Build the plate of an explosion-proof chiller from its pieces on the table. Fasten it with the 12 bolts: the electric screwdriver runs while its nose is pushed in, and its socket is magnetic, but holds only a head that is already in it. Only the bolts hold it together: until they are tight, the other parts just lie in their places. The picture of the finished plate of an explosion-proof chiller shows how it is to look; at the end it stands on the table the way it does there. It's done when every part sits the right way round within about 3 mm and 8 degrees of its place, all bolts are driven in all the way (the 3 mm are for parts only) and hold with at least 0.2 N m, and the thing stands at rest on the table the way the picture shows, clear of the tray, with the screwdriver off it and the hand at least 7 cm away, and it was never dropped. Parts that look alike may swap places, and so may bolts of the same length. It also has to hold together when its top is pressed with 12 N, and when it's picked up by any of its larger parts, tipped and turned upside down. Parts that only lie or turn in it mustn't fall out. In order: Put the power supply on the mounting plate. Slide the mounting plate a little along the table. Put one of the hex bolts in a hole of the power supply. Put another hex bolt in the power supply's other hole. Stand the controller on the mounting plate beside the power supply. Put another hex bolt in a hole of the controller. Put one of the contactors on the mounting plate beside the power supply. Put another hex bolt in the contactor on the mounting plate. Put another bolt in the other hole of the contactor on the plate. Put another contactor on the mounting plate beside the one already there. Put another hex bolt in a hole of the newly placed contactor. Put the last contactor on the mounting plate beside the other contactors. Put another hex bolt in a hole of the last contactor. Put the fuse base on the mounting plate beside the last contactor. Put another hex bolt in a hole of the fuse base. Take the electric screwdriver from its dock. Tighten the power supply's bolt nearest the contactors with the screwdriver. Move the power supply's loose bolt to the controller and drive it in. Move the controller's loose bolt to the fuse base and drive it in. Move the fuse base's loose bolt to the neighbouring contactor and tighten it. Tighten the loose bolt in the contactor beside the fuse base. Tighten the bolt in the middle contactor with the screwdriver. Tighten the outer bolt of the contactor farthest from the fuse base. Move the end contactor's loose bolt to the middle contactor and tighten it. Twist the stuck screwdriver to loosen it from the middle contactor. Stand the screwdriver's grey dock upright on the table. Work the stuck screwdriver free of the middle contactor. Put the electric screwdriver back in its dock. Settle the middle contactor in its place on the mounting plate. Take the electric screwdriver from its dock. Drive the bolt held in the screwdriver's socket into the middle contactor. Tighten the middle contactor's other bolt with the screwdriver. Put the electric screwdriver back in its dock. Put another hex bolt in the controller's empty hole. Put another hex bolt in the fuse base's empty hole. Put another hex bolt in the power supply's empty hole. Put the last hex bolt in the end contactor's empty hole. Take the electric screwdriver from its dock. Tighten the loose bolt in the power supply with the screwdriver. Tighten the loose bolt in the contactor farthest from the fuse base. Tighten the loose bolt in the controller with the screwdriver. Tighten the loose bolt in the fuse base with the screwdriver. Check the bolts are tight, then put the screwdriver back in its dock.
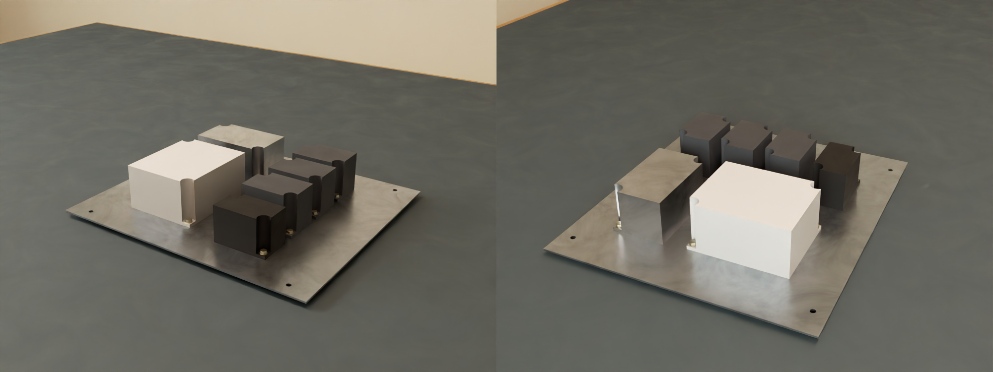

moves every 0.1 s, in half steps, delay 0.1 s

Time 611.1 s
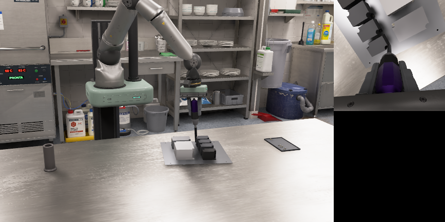C517 R531616613508600496403509524031e465493620

R500502497497468503500
R502504499497482500500
hold
R500502500
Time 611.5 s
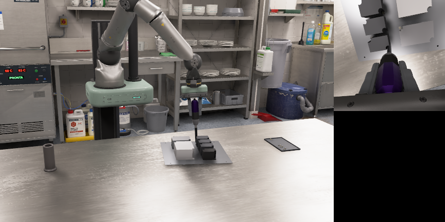C517 R531616612507600496400507497031e464495617

hold
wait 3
R500502500
R499500498
R499496498
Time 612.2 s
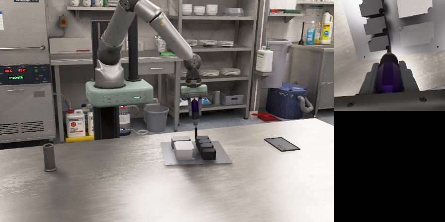C517 R531616612508600496400508496031e464495618

R497492500500506500500
R497484503502526499500
R497480503505548496500
R498480501506570495500
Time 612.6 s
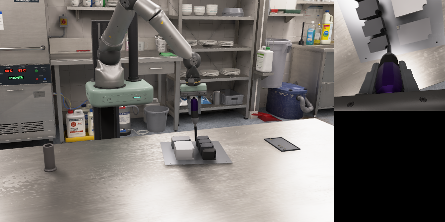C517 R531614612508600496401508511031e463493619

R498480501507586496500
R497480503509594495500
R498480501508594494500
R497480500506594495500
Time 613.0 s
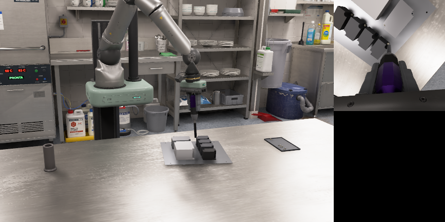C517 R531610613510599496429510570031e464488626

R498480501506596495500
R498480501508594494500
R500480500508594494500
R499480498508594494500
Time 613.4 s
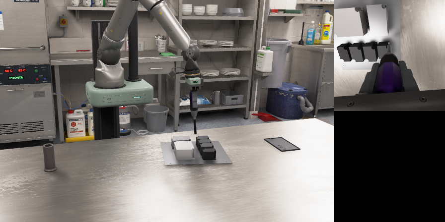C517 R532606613511599494495506600031e466483634

R499482498508592494500
R499484498506576495500
R501490502506552498500
R501494502503528500500
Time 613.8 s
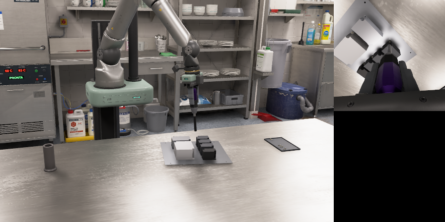C517 R533602612511599493555500584031e468480641

R500496500500510500500
hold
hold
hold
hold
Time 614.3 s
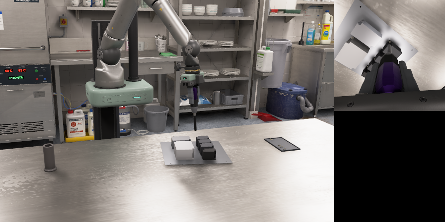C517 R534602612510599492562500579031e468480643

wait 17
R500504500
R500512500
R502524499
R503538497
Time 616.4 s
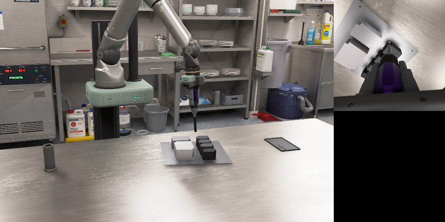C517 R534604612510599492562500579031e469481642

R505542496
R505538496
R503530497
R502520499
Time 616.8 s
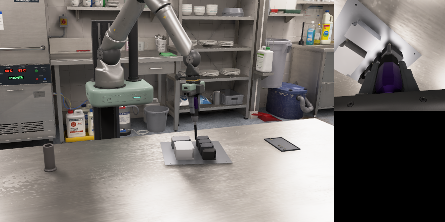C517 R535613611510599493562500579031e474485639

R500510500500498500500
R498506501500494500500
R498502501500490500500
R496500501498484501500
